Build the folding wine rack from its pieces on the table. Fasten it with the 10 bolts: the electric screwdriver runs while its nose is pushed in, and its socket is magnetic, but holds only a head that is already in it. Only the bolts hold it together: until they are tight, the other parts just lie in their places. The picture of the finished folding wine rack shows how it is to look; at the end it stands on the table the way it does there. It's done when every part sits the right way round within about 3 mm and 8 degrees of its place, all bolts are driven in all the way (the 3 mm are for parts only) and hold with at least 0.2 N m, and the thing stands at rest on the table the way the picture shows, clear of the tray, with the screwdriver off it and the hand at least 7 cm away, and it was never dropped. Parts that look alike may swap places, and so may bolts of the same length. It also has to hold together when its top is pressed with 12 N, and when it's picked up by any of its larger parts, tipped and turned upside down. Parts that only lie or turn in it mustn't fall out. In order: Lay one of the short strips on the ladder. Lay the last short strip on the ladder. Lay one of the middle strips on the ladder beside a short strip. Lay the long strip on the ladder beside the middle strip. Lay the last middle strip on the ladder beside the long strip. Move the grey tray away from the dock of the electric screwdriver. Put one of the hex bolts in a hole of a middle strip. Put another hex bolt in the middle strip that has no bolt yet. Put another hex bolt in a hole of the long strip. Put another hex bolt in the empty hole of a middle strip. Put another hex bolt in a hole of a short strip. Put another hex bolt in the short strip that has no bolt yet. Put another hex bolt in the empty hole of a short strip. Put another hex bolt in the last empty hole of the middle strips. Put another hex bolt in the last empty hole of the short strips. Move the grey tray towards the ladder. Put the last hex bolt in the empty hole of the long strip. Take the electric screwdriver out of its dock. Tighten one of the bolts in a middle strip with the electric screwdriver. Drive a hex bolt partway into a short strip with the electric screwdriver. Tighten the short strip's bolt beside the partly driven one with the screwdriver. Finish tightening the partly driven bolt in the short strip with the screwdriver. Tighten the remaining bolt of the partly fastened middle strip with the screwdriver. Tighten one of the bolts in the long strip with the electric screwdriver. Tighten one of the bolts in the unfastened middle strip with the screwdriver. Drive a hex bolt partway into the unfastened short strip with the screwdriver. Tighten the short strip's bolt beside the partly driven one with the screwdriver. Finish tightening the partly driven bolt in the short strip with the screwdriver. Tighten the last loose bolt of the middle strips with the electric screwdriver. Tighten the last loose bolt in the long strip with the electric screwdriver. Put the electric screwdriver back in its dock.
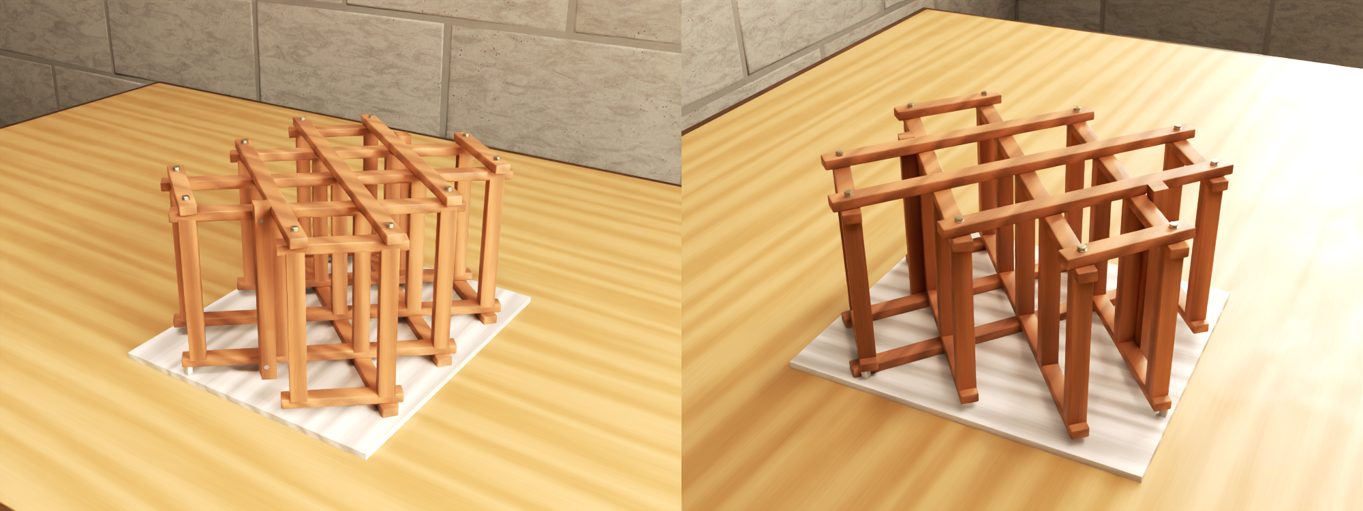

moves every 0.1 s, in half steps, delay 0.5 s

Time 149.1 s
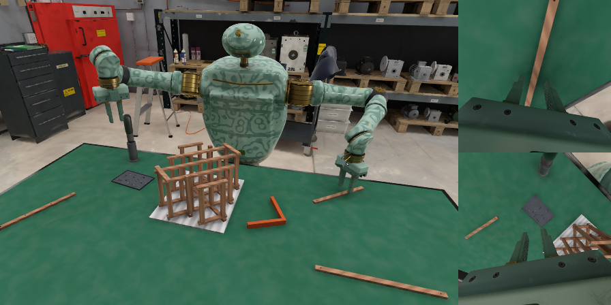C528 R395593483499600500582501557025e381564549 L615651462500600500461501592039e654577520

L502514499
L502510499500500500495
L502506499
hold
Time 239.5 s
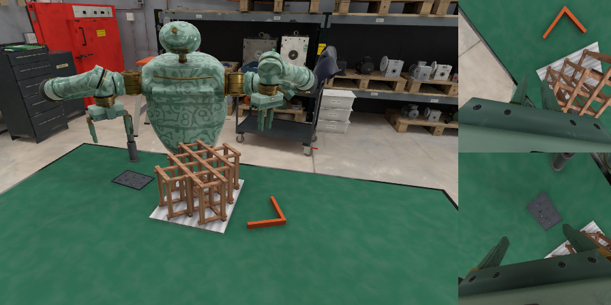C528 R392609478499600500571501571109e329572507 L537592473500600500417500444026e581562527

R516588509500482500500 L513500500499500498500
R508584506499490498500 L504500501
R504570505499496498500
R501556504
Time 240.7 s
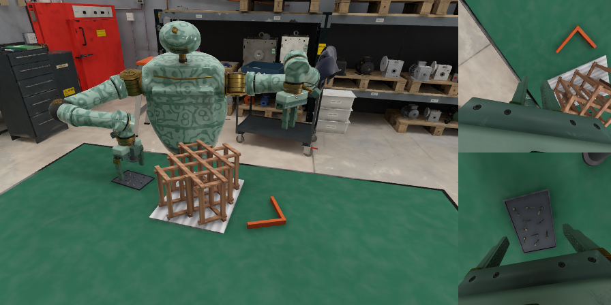C528 R402648482500600500540501592109e333591505 L554592474501600500418501443026e584564534

R500500500
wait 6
R501500502
R500504500
R499510498
R499516498
R500520500
R500524500
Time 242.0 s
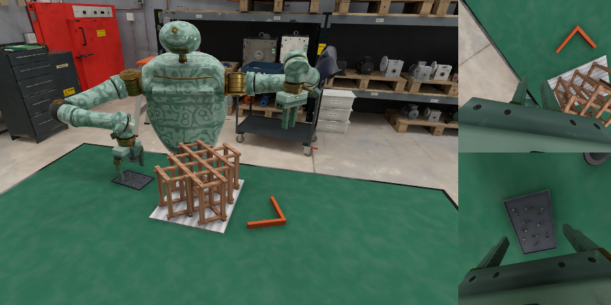C528 R402649482500600499540501591109e333591506 L554592474501600500417501443026e584564534

R500522500
R500518500
R500512500
R500510500
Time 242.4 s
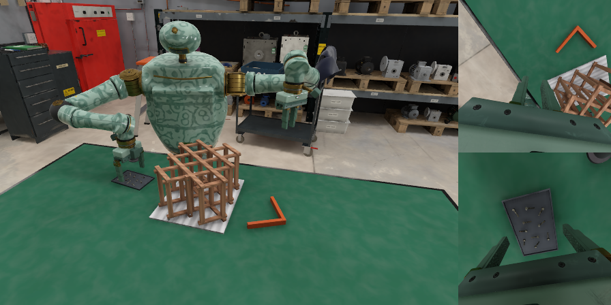C528 R402651481500600499540501591109e333592506 L554592474501600500417501443026e584564534

R500508500
hold
hold
R498500501500500500460
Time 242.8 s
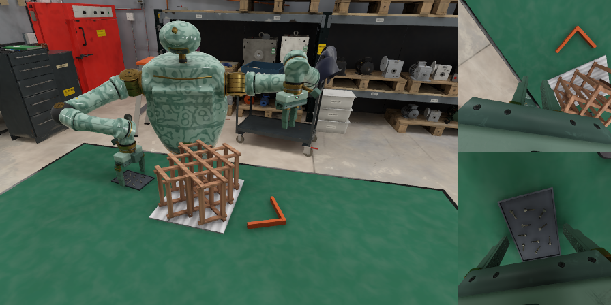C528 R402655481500600500540501591109e334594506 L554592474501600500418501443026e584564534

R498500501500500500460
R501500502500500500460
R500500500500500500490
R500500500500500500490
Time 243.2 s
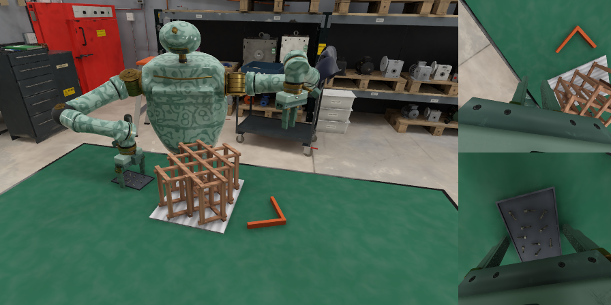C528 R402657481500600499540501591109e334595506 L554592474501600500418501443026e584564534

R500500500500500500490
hold
hold
hold
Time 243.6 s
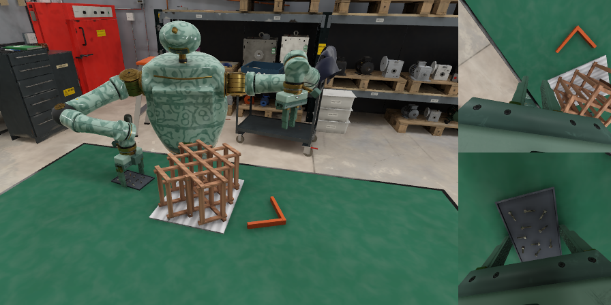C528 R402657481500600500540500591095e334595506 L554592474501600500418501443026e584564534

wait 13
R500496500
R500486500
R497472492500496500500
R489454479498492501500
R476446460498486501500
R464460438500476500500
R459478423500470500500
R456488420498470501500
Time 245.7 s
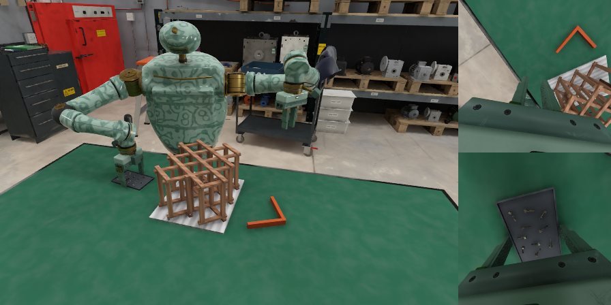C528 R402657481500600500540500591095e334595506 L554592474501600500418501443026e584564534

R455490418498468501500
R455494424498468501500
R458500426498470501500
R457508430498472501500
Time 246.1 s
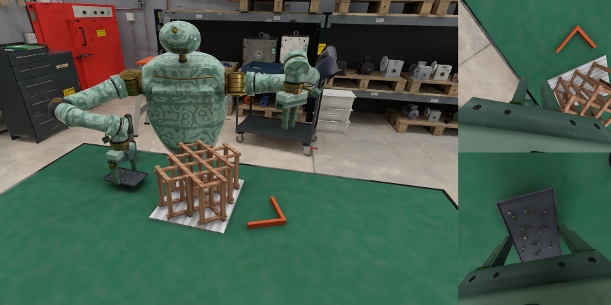C528 R397649473500600500529500596095e332589506 L554592474501600500418501443026e584564534

R464518443498478501500
R478530467498488501500
R494536487
R502526499
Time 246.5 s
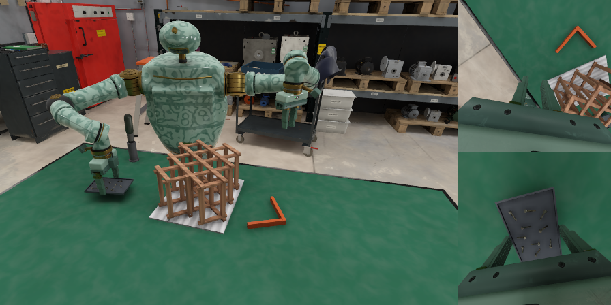C528 R386649454500600500503500600095e334585503 L554592474501600500417501443026e584564534

R503512503
hold
hold
hold
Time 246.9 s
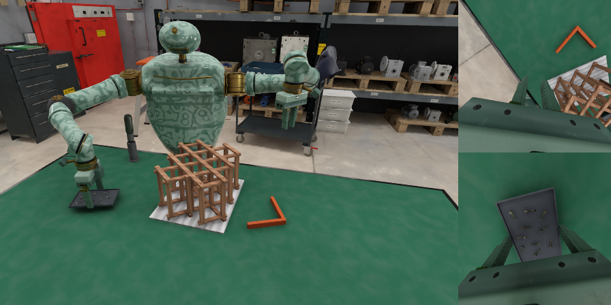C528 R380655443500600499489501599095e337587500 L554592474501600500417501443026e584564534

hold
L501498502
R503506503500500500514
hold
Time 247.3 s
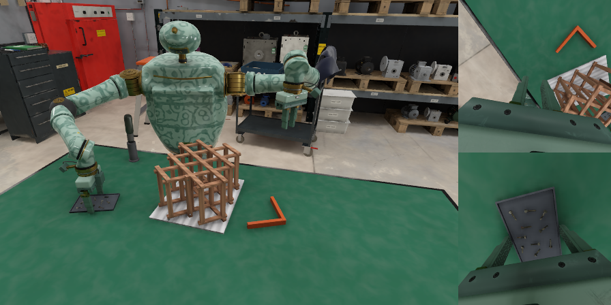C528 R380657443500600499489501599096e338588500 L554592474501600500417501444026e584564534

hold
hold
hold
hold
hold
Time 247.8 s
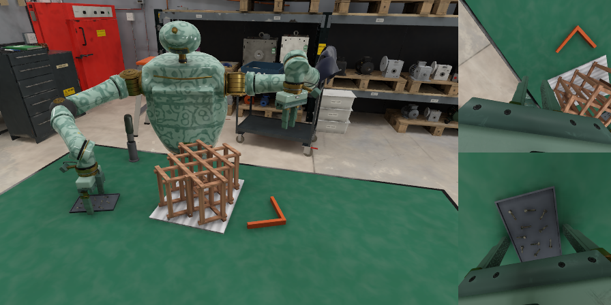C528 R380658443500600499489501599109e338588500 L554592474501600500418501443026e584564534

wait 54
R500496500
R500484500
R501466502
R503446503
R503438503
R503442501
R500456500500500500460
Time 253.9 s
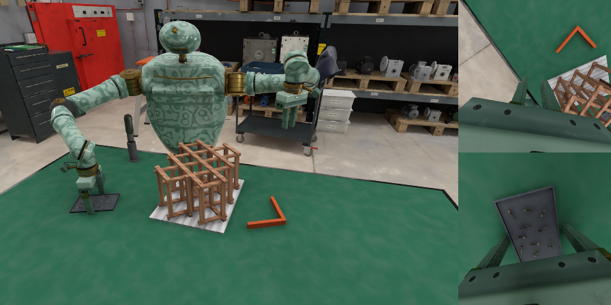C528 R380657443500600499489501599110e338588500 L554592474501600500417501443026e584564534

R500470500500500500460
R500484500500500500460
R500494500500500500460
R498498501500500500460
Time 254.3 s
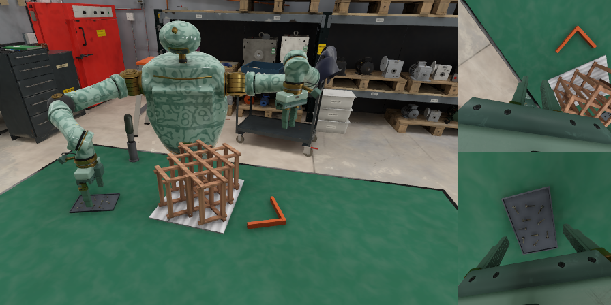C528 R381646443500600499489501599110e336582500 L554592474501600500418501443026e584564534

R498500501500500500475
hold
hold
hold
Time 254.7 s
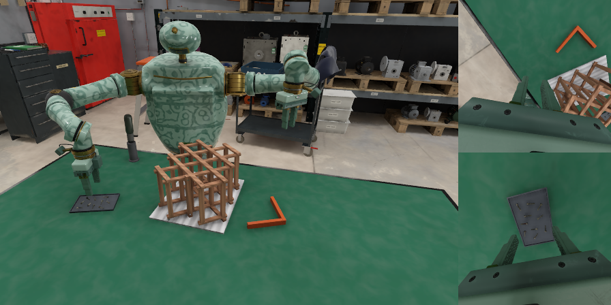C528 R381641443500600499489501599052e336580500 L554592474501600500417501443026e584564534

hold
hold
hold
hold
B501504500
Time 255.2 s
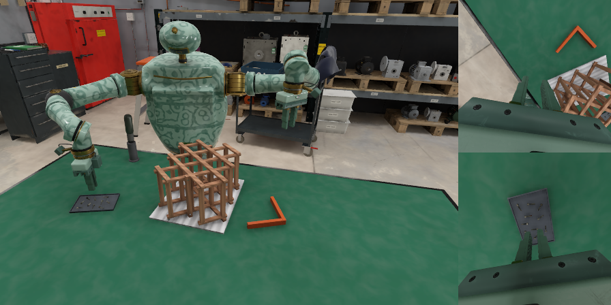C528 R381641443500600499489501599012e336580500 L554592474501600500417501443026e584564534

B504516501
B508529501
B510535501
B509531501
B505517500
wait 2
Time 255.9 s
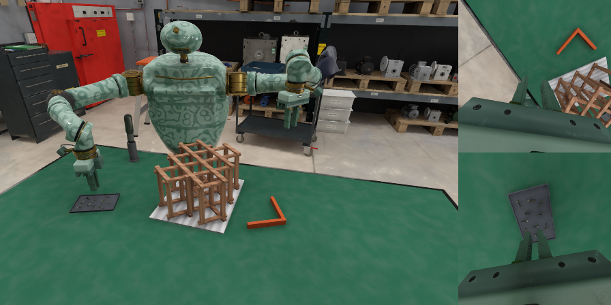C528 R387641441500600499489501599012e343580498 L560591473501600500418501443026e591564533

hold
R504498501
hold
hold
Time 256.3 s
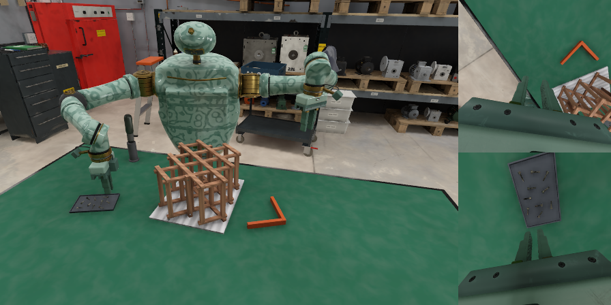C528 R396641439500600499489501599012e351580496 L569592470500600500418500443026e599564530

hold
hold
hold
hold
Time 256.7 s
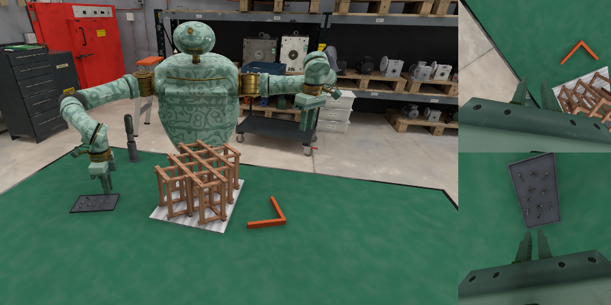C528 R396641439500600499489501599012e351580496 L569592470501600500418501443026e599564530

hold
hold
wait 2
R500498500500502500500
R499498498500504500500
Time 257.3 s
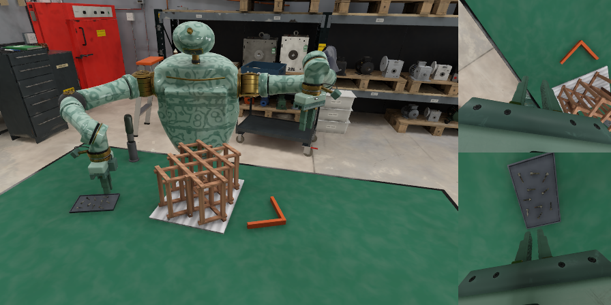C528 R396641439500600499489501599012e351580496 L569592470501600500418501443026e599564530

R497498497501510502500
R496498495503520501500
R496498493504528501500
R496498493505532503500
R496498493503534503500
R496498493504536505500
R493498492504536505500
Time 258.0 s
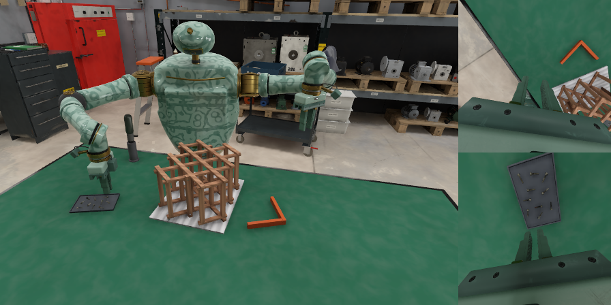C528 R396641438499600499493501600012e351580496 L569592470501600500418501443026e599564530

R494498494504536505500
R496498495504536505500
R496498495504536505500
R496498495502536506500
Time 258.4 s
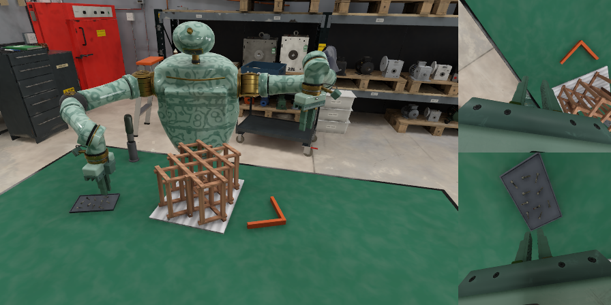C528 R395641437498600503515498599012e353580494 L569592470501600500418501443026e599564530

R496498495502536506500
R494498496502536506500
R495498497502536506500
R494498496503536508500
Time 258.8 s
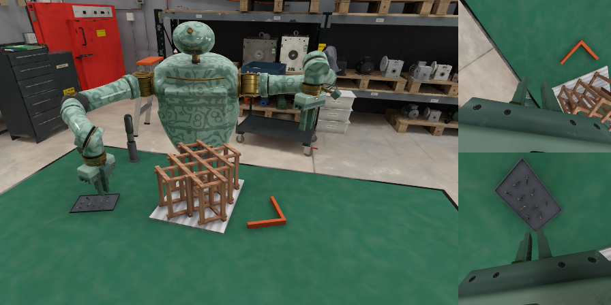C528 R393640435496600507542496591012e356580492 L569592470501600500418501443026e599564530

R496500495503536508500
R496500495503536508500
R494498496503536508500
R494496496503536508500
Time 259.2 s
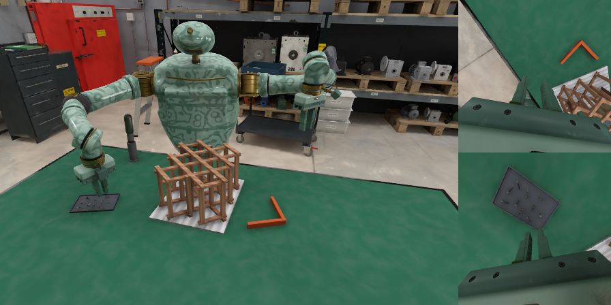C528 R392640434494599510565496576012e358580490 L569592470501600500418501443026e599564530

R493498498501536508500
R496498499501536510500
R497498499501534510500
R497498497501534510500
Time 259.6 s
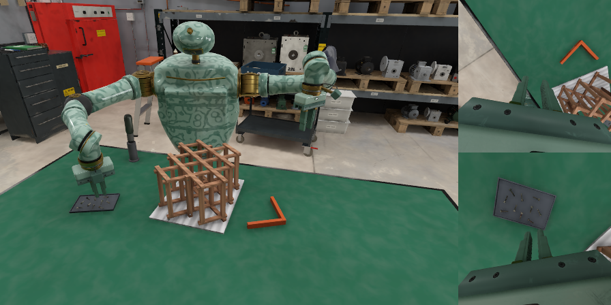C528 R391640433492599514583499556012e360581488 L569592470501600500418501443026e599564530

R495498497501536510500
R496498499501536510500
R497498499501534510500
R496500499501536510500
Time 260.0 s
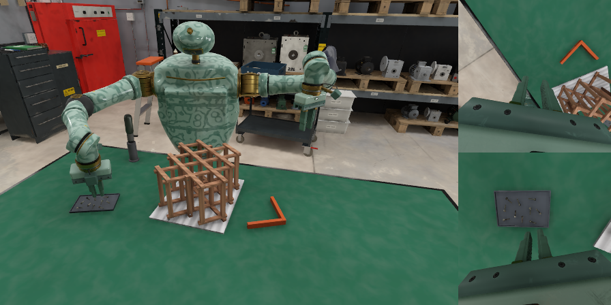C528 R390640432490598518595504531012e363580487 L569592470501600500418501443026e599564530

R496500499499536511500
R496498499500534513500
R497498499500534513500
R497498499500534513500
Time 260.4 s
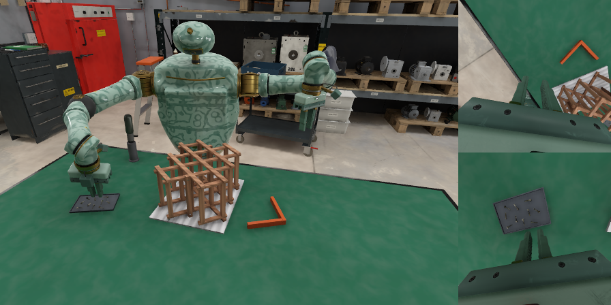C528 R389640432489597522599511505012e365580485 L569592470501600500418501443026e599564530

R496498501500534513500
R496496501500534513500
R495496504500534513500
R495498504498534513500
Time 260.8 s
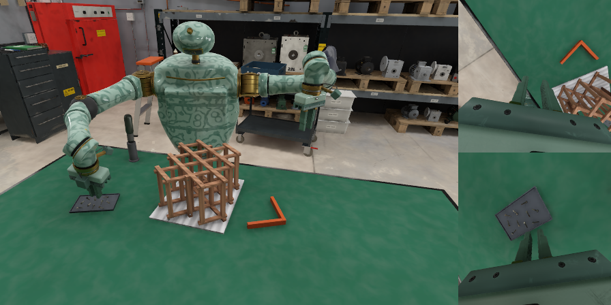C528 R389640431487596526596519479012e368581484 L569592470501600500418501443026e599564530

R497498503498534513500
R496498501500534513500e513490494
R496498501501534515500
R496496501499534515500
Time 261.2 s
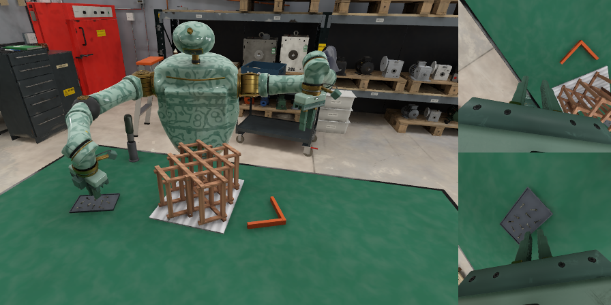C528 R388639431485594530585527455012e370581483 L569592470501600500418501443026e599564530

R496498501499534515500
R494500502499534515500
R494500502499534515500e511492494
R495500504497532516500
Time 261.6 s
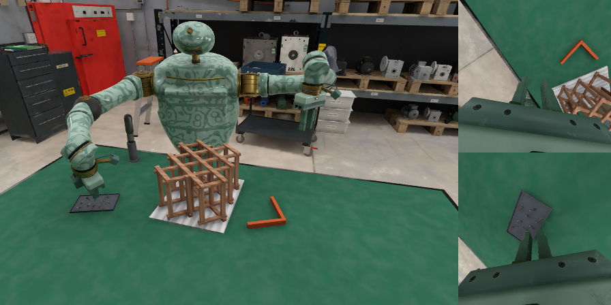C528 R387639432484593533568535435012e372580482 L569592470501600500418501443026e599564530

R494498502498532518500
R495500504499532517500
R497502505499534515500
R497502505497532516500
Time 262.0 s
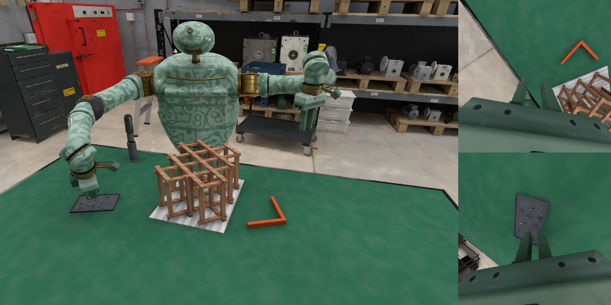C528 R386639432483591537545541420012e375580481 L569592470501600500418501443026e599564530

R497500505498532518500
R496500506498532518500e513494496
R495500504498532518500
R495498504496532518500
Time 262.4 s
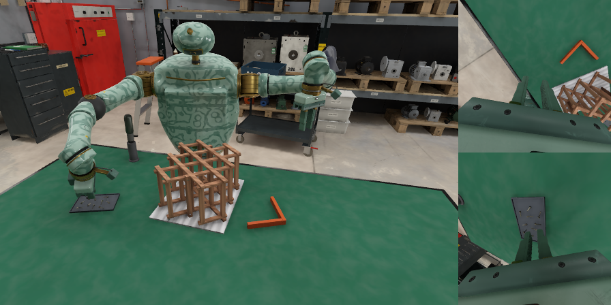C528 R385639432481590540519544412012e377579479 L569592470501600500418501443026e599565530

R496500506496532520500
R496500506498532520500
R496500508498530518500
R496502508496530518500e506496498
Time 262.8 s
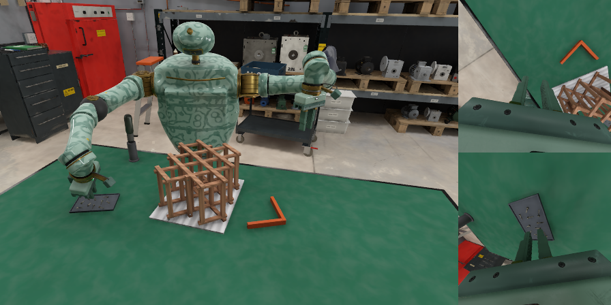C528 R385640433480588543491542410012e379579479 L569592470501600500418501443026e599564530

R494504508496530520500
R496504508496530520500
R496506508496530520500
R494504508496530520500
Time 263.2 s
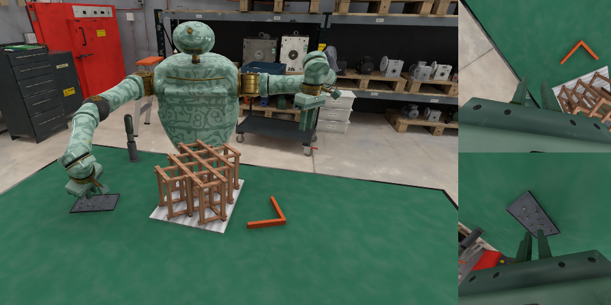C528 R383640434478586547461536415012e382579478 L569592470501600500418501443026e599564530

R493504511496530520500
R491506511496530520500
R492508513496528520500e496500499
R494510515496526518500
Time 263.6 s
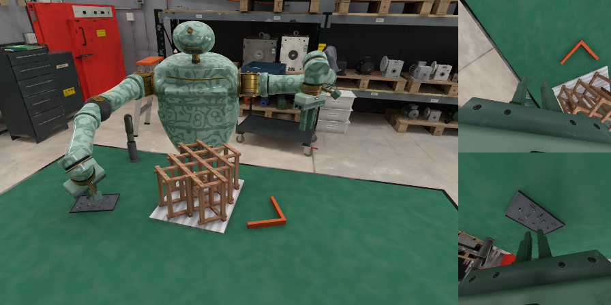C528 R383641435477584549441528424012e383579478 L569592470501600500418501443026e599564531

R494512515496524518500
R496520518497520516500
R496530520499512509500
R494530519
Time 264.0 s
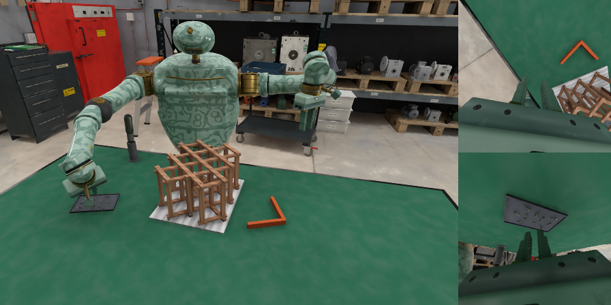C528 R381642437476582552422515440012e384581478 L569592470501600500418501443026e599564531

R494524513
R496514506
hold
hold
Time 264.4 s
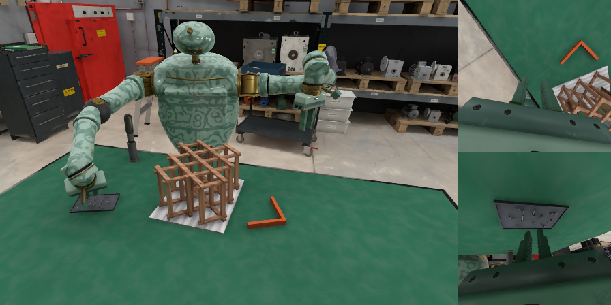C528 R380645440474580554411502454012e381582479 L569592470501600500418501443026e599564530

hold
hold
hold
hold
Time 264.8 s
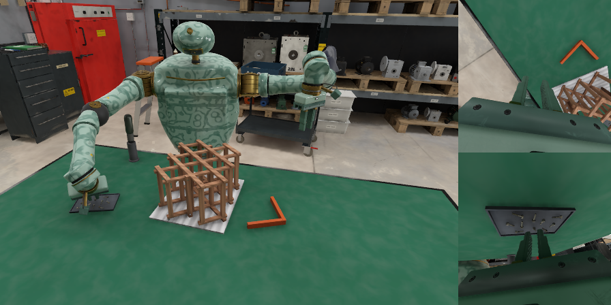C528 R379651443474579555410501456012e379585480 L569592470501600500418501443026e599564530

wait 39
R499500503
R498500507
R498500511500498500500
R494502515498496501500
R494506515500494500500
R494510515500494500500
R496510512500496500500
R496510508500498500500
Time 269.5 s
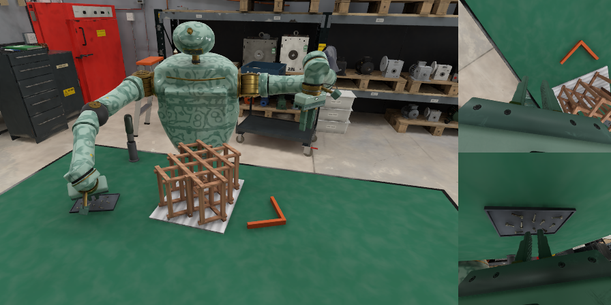C528 R379651444474579555410501456012e377585481 L569592470501600500418501443026e599564530

R499510504
R499508504
R499506503
R499506503
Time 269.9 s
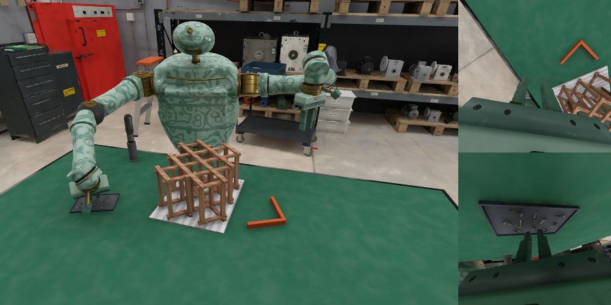C528 R378653446471580553412501452012e372585482 L569592470501600500418501443026e599564530

R499504503
R499502503
R498502501500500500487
hold
